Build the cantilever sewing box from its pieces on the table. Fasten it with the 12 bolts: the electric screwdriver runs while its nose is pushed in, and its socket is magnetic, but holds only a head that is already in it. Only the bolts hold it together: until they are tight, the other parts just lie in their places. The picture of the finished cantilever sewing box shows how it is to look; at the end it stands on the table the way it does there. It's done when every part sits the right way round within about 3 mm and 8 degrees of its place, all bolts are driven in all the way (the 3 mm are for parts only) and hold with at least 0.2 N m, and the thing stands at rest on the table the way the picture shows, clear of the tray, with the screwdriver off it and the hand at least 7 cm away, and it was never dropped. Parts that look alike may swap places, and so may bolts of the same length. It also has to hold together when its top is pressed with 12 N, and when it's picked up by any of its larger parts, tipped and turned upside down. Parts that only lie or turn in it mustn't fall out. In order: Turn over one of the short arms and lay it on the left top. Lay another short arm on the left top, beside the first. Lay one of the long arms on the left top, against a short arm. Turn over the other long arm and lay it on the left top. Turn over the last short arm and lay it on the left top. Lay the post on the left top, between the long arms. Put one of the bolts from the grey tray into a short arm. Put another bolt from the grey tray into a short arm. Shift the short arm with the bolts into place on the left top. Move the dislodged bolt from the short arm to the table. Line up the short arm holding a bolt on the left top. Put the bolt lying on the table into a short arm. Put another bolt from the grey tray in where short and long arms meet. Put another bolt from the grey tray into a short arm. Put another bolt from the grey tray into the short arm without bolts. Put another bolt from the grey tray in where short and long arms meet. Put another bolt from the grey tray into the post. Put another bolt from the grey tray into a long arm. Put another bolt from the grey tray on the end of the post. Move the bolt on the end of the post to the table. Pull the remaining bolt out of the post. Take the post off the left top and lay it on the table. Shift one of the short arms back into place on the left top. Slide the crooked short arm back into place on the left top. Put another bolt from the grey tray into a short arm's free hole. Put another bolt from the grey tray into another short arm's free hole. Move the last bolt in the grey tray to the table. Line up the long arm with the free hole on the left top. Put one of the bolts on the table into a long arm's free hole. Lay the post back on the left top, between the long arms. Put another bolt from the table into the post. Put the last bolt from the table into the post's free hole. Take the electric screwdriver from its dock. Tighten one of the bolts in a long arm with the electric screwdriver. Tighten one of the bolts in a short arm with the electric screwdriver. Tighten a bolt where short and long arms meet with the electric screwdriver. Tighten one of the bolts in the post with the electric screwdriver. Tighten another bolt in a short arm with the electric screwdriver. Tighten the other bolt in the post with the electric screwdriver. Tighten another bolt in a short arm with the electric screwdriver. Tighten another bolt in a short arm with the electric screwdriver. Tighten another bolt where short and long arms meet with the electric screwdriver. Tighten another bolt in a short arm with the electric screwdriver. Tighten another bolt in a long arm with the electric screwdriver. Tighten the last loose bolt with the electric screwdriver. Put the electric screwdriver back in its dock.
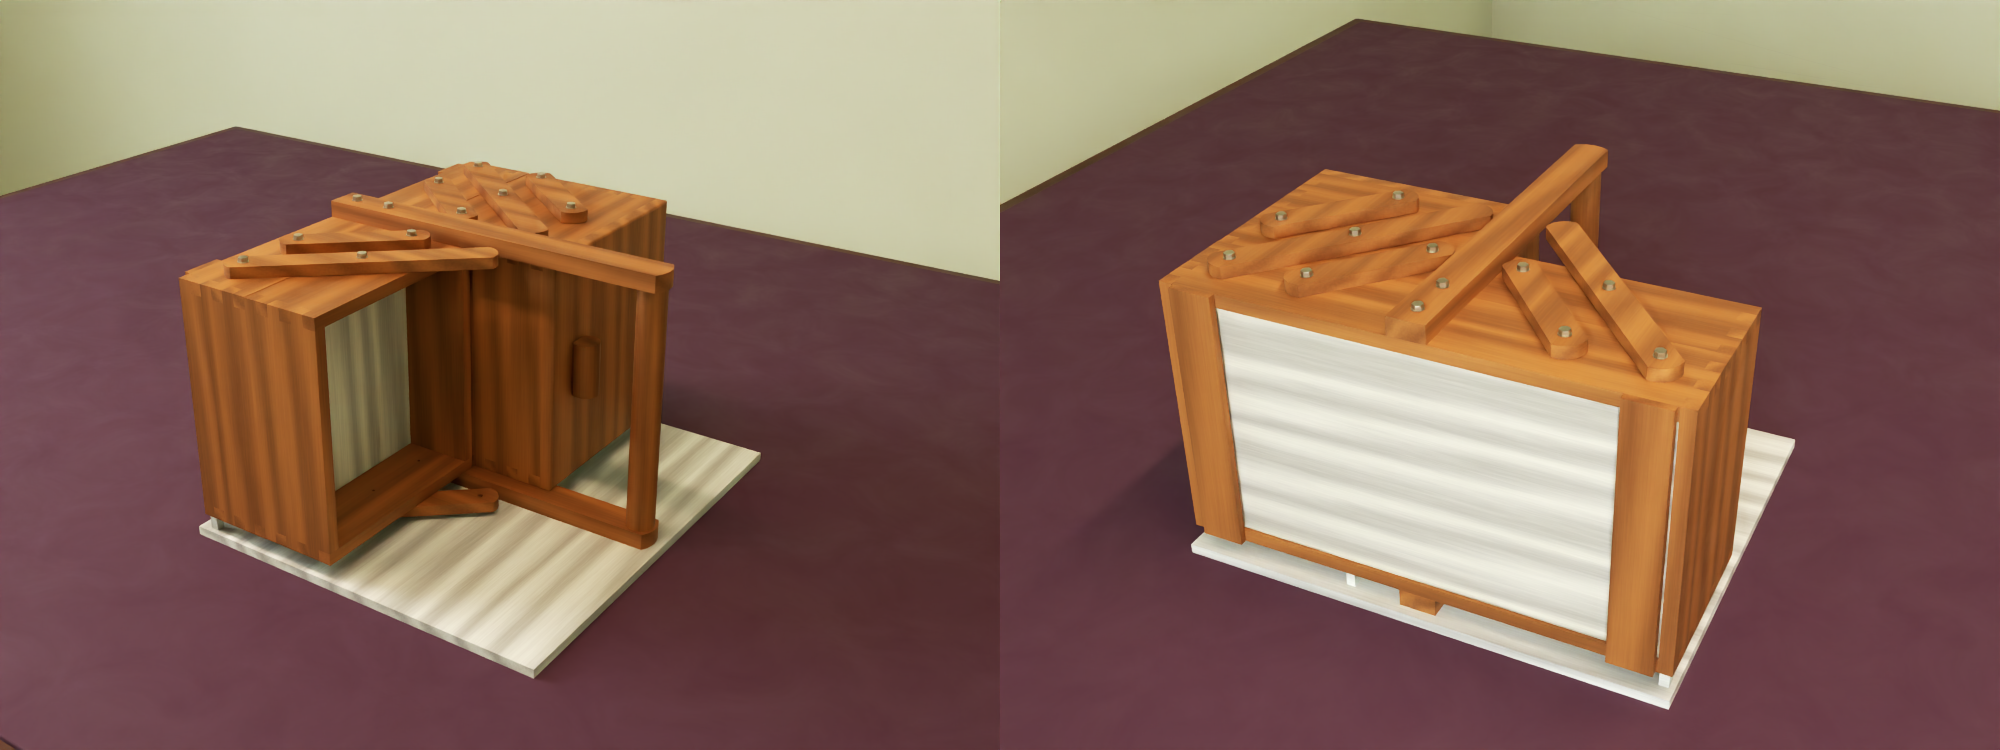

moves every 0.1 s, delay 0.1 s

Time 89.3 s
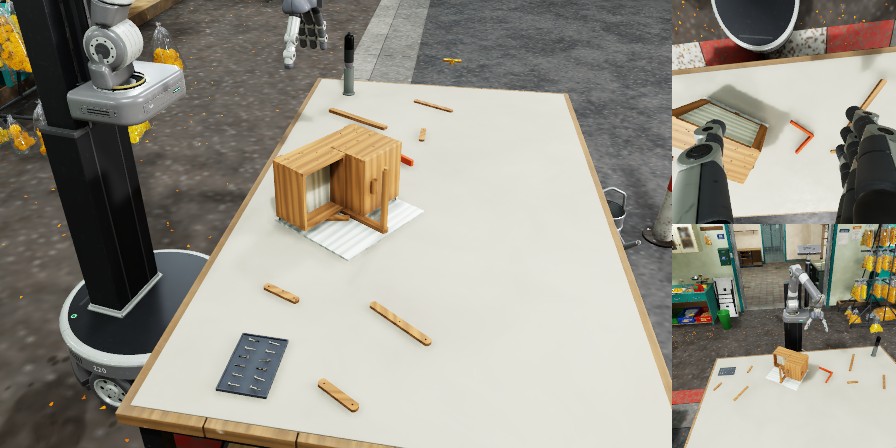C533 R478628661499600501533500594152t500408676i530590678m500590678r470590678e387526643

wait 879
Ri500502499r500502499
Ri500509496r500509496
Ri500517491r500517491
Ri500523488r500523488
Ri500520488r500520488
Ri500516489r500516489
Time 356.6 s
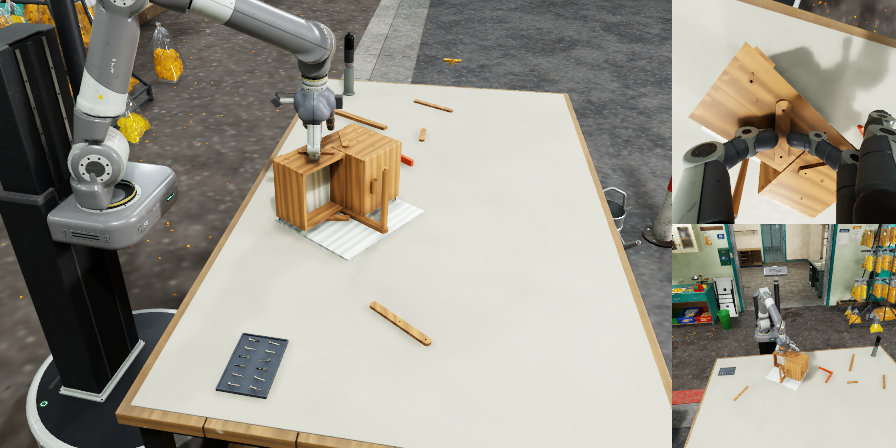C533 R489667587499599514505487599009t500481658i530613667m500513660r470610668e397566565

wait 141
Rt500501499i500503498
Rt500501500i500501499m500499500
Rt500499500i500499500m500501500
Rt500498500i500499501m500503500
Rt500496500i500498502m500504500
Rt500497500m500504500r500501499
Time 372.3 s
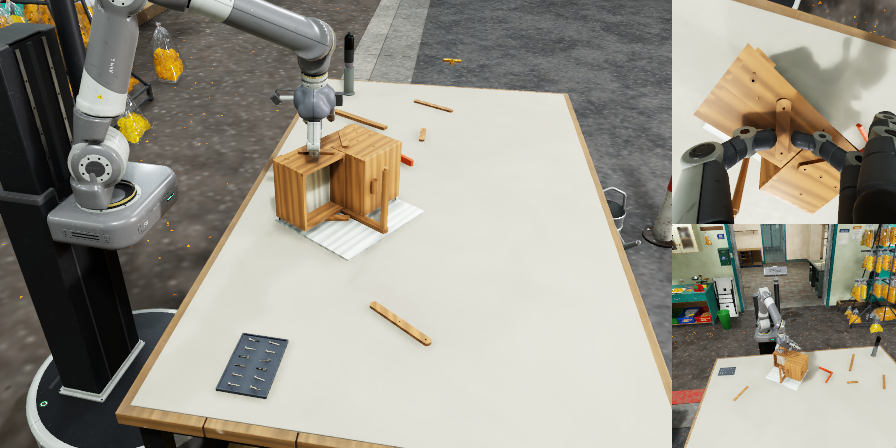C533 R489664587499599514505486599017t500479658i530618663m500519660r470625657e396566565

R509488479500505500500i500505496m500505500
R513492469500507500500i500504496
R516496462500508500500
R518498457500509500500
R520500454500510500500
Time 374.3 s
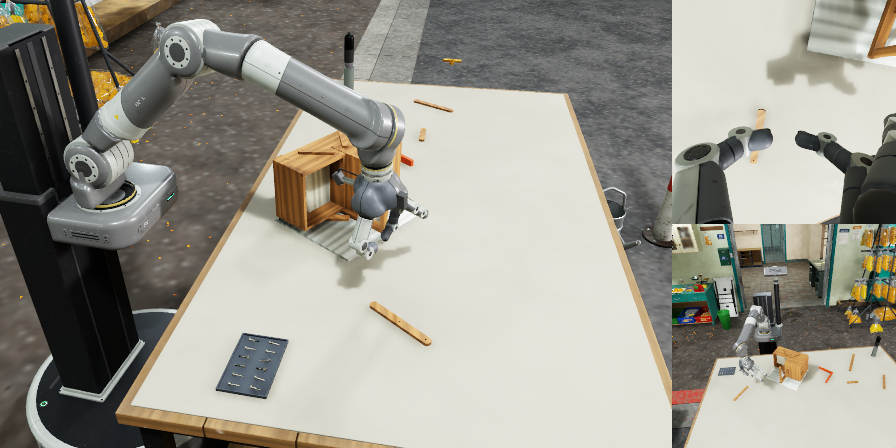C533 R524682503506599510562488577027t500474658i530625657m500524660r470625657e434591539

R515529465499507499500
R514527469500507499500
R512523474500506499500
R509517481499504499500
R506511489499502499500
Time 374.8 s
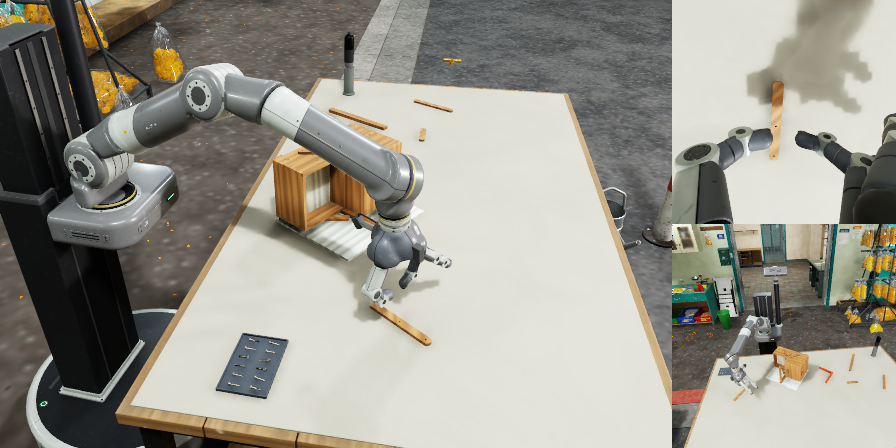C533 R532697485507599509572488568027t500474658i530625657m500524660r470625657e444609528

R504505496
R502501499
hold
hold
R500500500
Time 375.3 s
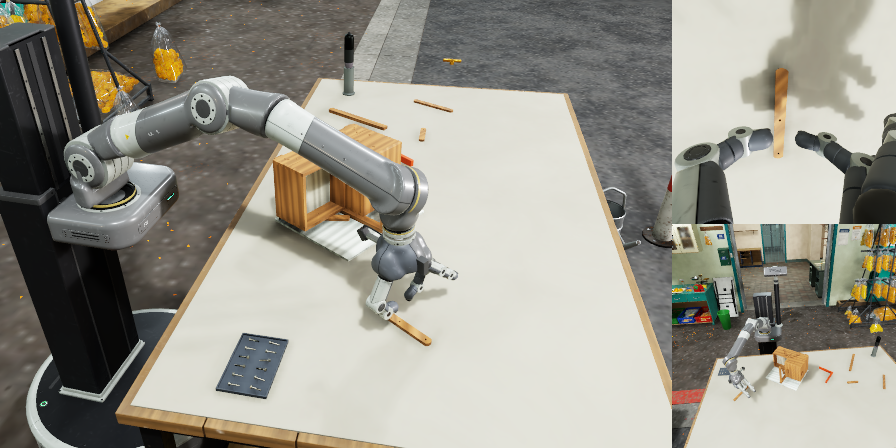C533 R534700481508599508573488567027t500474658i530625657m500524660r470625657e445613526

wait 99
R500501500
R500502500
R500507500
R500511500
R500516500
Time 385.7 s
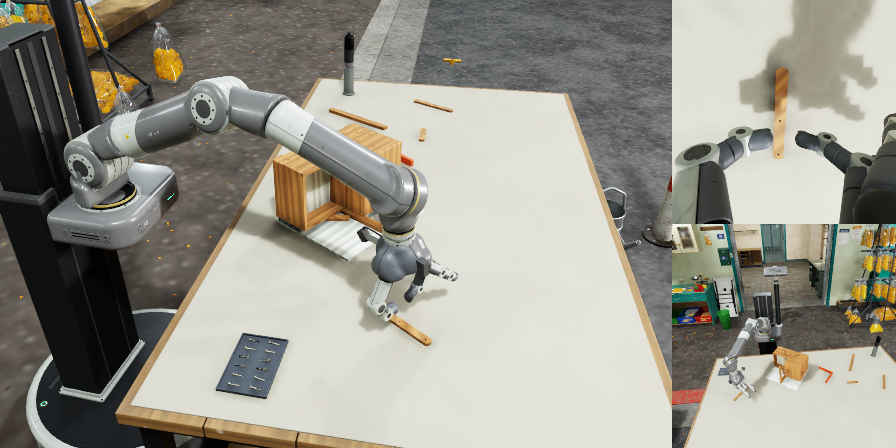C533 R534702481508599508573488567027t500474658i530625657m500524660r470625657e445613526

R500518500
R500517500
R500514500
R499509500
R499505500
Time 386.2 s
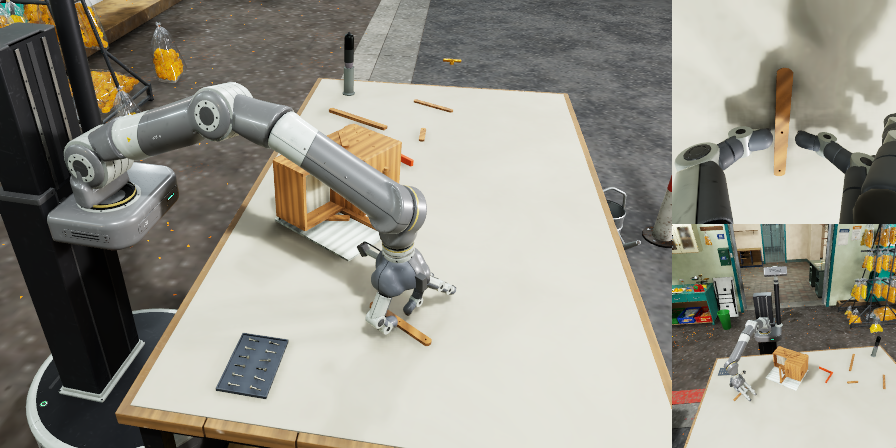C533 R534710481508599508573488567027t500474658i530625657m500524660r470625657e447616525

R500502499
hold
hold
Rt500506500m500495500
hold
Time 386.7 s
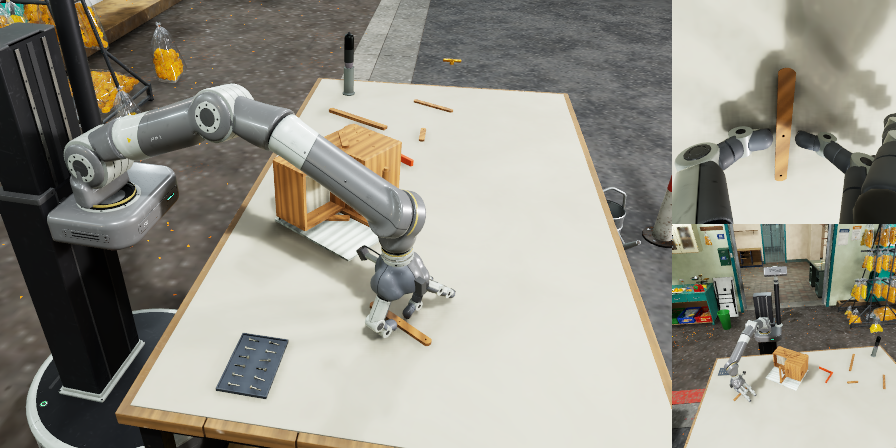C533 R534712481508599508573488567027t500474658i530625657m500524660r470625657e447617525

Rm500495500
Rt500504500m500495500
Rm500495500
Rt500502500m500495500
Rt500498500m500495500
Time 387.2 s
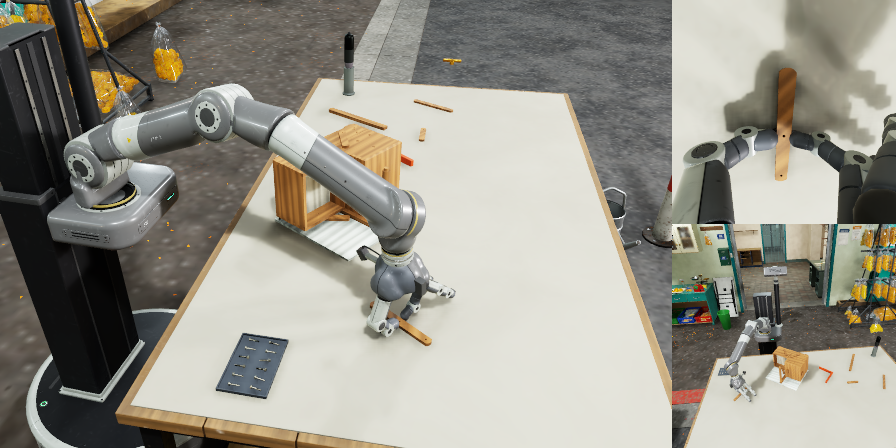C533 R534712481508599508573488567012t500481658i530625657m500516661r470625657e447617525

Rt500500499i500498502m500497498r500499501
R500501500i500494505r500496503
Rt500503499i500493506m500496498r500494505
Ri500492506r500494505
R500500500i500492506r500492506
R500499500i500492506r500493505
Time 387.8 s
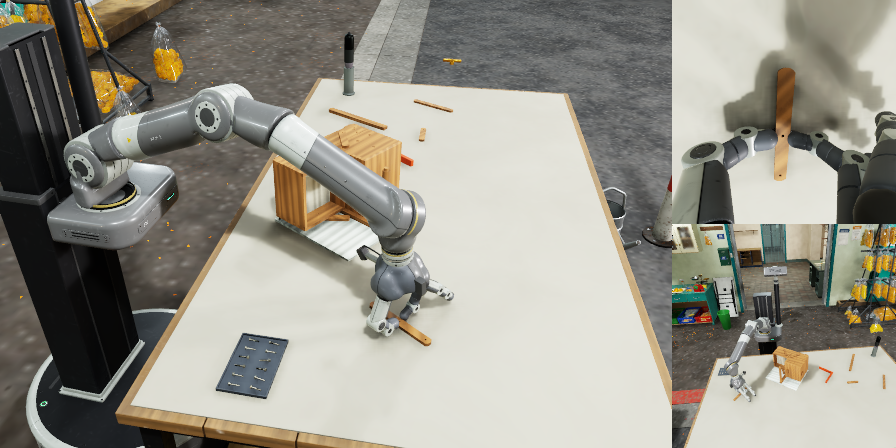C533 R534712481508599508573488567011t500480658i530617663m500515660r470619662e447617525

R500497500i500494505r500494504
R500493500i500495504r500495503
R500488500r500495503
R500486500i500499500
R500489500i500501499
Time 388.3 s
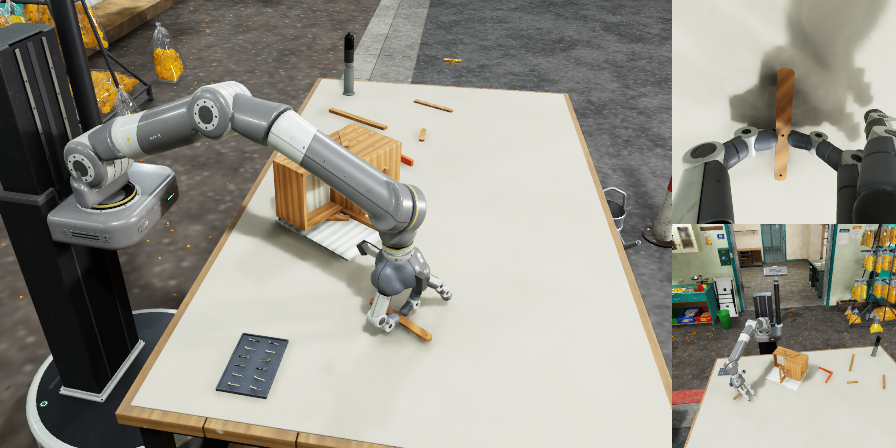C533 R534708481509599508573488567011t500480658i530609669m500514660r470609668e446615525

R500492500i500500499
Ri500499501
R500498500
hold
Rt500503499m500496498
Ri500500499
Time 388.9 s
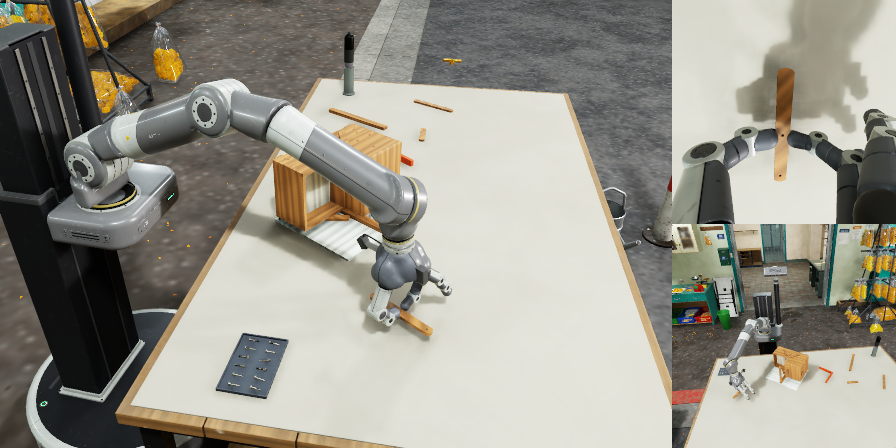C533 R534705481508599508573488567010t500481658i530608670m500514660r470608669e446614525

Ri500501499
Ri500500499e490498481
hold
hold
hold
hold
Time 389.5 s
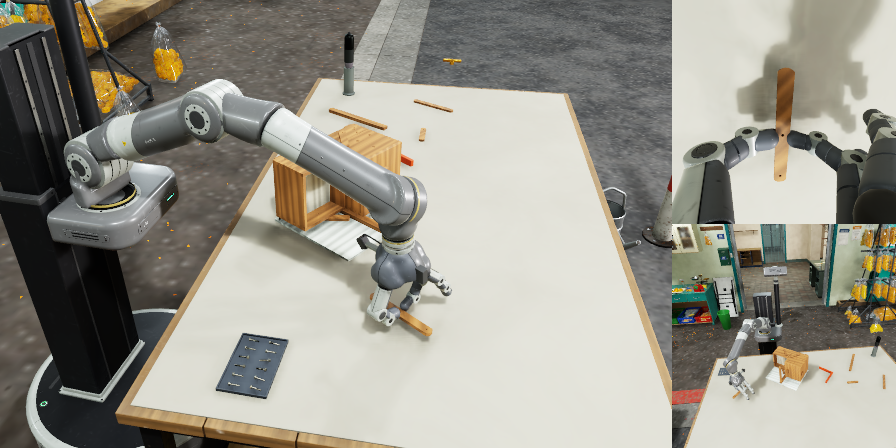C533 R534705481508599508573488567009t500481658i530608669m500514660r470608669e443614521

hold
hold
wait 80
R500499501
R500497502500501500500
R499495504500504500500
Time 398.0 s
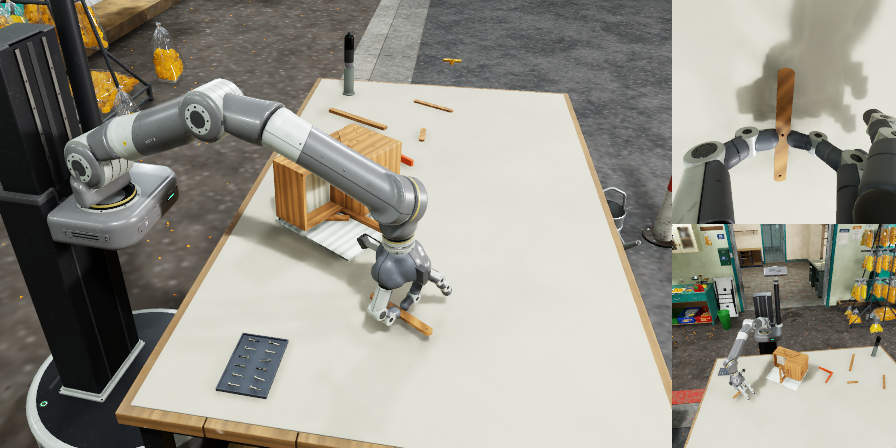C533 R534705482508599508573488567009t500481658i530608669m500514660r470608669e443614521

R499493508500507501500
R498490513499510501500
R497487516499514501500
R496486519499516501500
R497487518499516502500
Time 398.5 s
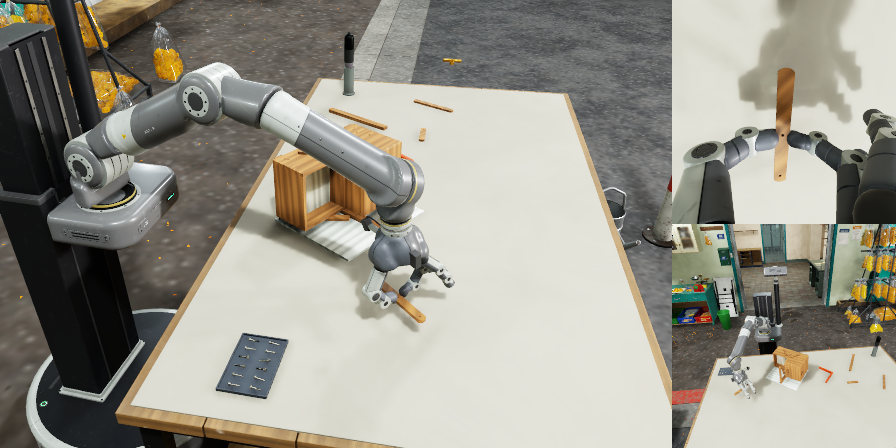C533 R533700488509599506585490551009t500481658i530608669m500514660r470608669e442607526

R498487520500517502500
R497488520500517502500
R496487520500517502500
R496487520500517502500
R496487520500517502500
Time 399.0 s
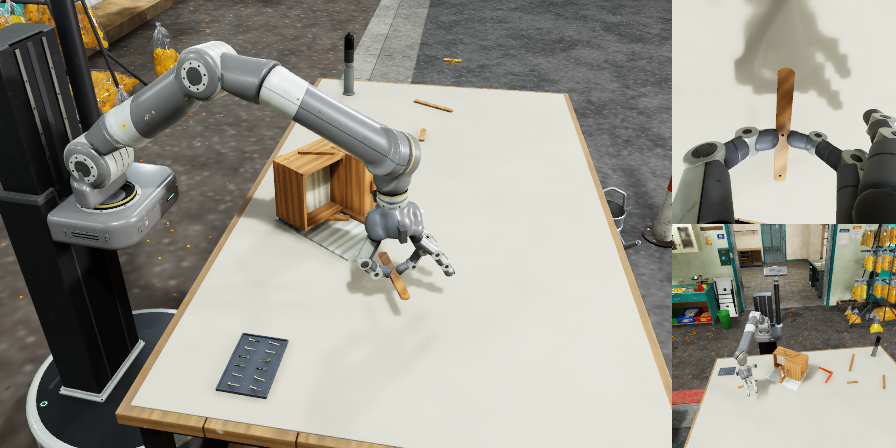C533 R532692499507600502598493520009t500481658i530608669m500514660r470608669e440599536

R497487520499517502500
R497487521499517502500
R498486521500516501500
R497486520501516502500
R496486520501517502500
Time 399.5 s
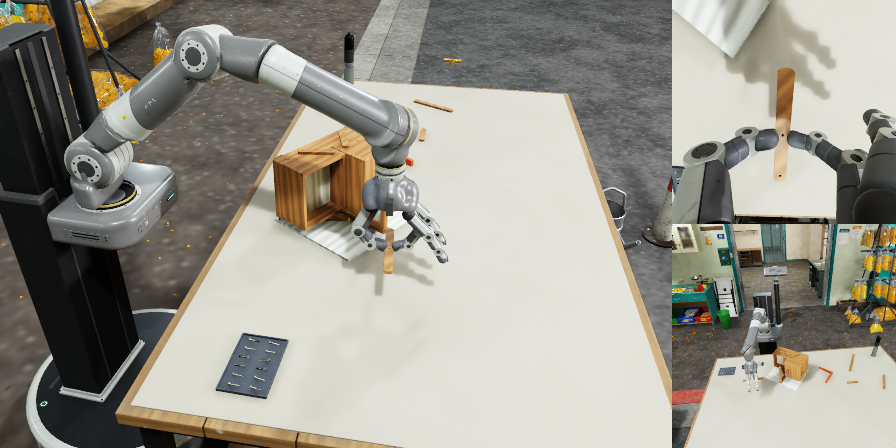C533 R530685510505600500599495487009t500481658i530608669m500514660r470608669e438594546

R497486520500517502500
R497486520500517502500
R497486519501517501500
R497487519501517501500
R497487520501517502500
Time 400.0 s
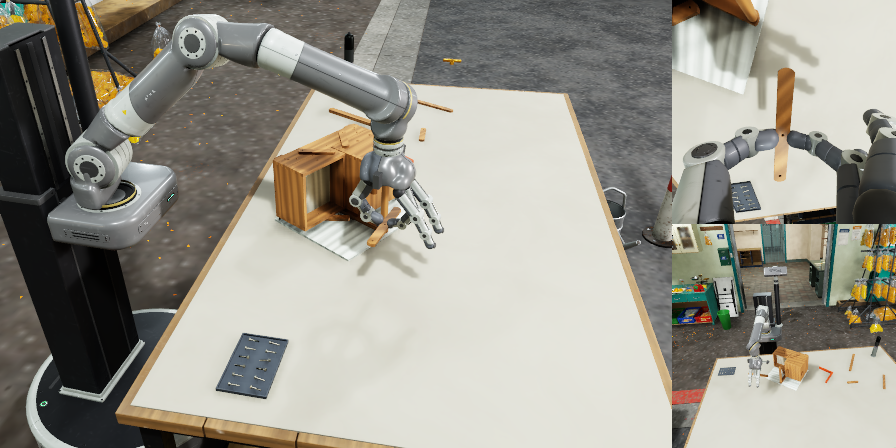C533 R528677520502600500589498455009t500481658i530608669m500514660r470608669e435590553

R498487520500517501500
R497487519500517500500
R496486519501517501500
R497487519501517501500
R498487519500516500500
